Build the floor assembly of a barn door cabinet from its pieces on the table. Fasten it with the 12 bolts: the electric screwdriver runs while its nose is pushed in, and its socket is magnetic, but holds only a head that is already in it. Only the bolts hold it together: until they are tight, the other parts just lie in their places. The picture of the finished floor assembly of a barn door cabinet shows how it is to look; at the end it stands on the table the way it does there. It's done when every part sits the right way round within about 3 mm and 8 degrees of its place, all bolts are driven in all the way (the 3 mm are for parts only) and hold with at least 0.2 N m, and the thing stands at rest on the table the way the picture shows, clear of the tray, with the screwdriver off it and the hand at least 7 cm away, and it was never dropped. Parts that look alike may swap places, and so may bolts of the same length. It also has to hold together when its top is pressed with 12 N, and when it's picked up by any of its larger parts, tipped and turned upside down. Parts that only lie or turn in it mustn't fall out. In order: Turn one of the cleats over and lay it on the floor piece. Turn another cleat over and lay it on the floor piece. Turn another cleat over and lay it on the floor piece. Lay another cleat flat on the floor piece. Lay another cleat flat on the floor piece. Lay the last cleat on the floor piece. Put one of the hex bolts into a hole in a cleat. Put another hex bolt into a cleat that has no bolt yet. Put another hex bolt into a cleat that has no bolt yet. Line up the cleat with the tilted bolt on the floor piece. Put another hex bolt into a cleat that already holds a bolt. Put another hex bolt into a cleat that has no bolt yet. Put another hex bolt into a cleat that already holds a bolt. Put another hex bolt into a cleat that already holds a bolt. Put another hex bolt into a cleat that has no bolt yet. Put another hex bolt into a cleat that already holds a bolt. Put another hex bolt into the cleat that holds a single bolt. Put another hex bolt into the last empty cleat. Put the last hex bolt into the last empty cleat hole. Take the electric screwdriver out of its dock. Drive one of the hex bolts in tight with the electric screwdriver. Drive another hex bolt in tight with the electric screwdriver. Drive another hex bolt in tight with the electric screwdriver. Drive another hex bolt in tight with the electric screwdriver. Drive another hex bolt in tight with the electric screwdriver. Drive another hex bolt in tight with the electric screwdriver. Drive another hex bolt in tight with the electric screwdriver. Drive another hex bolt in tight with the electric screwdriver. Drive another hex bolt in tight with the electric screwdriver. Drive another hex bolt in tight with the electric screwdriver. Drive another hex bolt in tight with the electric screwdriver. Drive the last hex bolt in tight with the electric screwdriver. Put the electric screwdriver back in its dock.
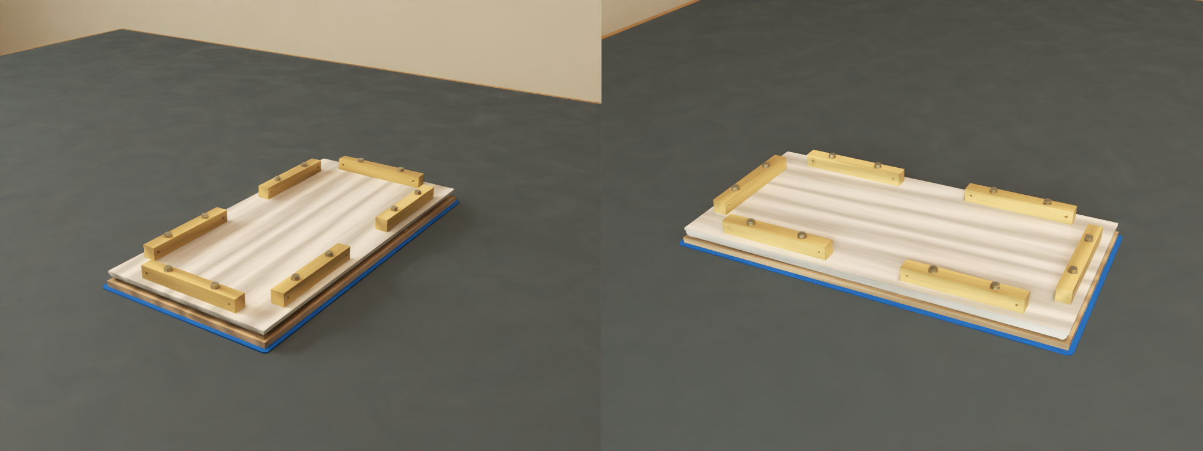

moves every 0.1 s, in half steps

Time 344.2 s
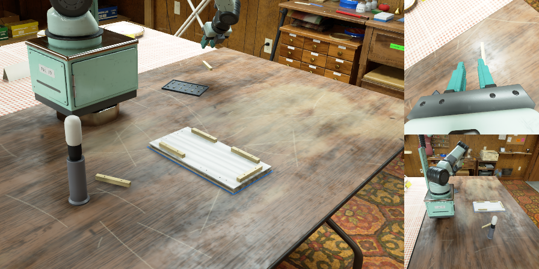C528 R515634700472572564592500539028e498536613

R508544592502510500500
R505560576502510500500
R506570550
R505570527502504500500
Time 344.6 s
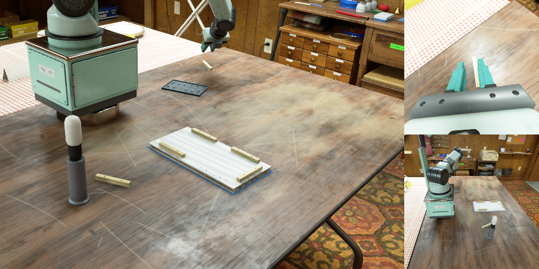C528 R516645717476571566594501534028e497549626

R504562509
R503546504
R502524502
hold
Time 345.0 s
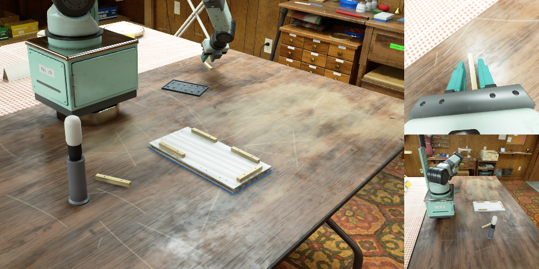C528 R516655718476571567594500533028e498558628

R500502500
hold
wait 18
R500504500
R498514502
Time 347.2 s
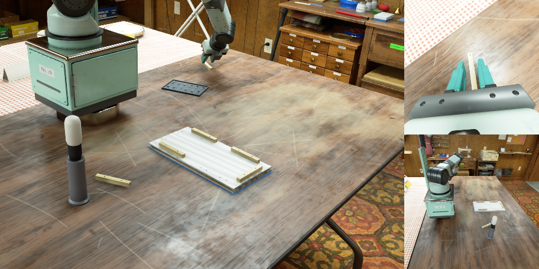C528 R516655718477571567594500533028e498559628

R496520503
R496518503
R498510502
hold
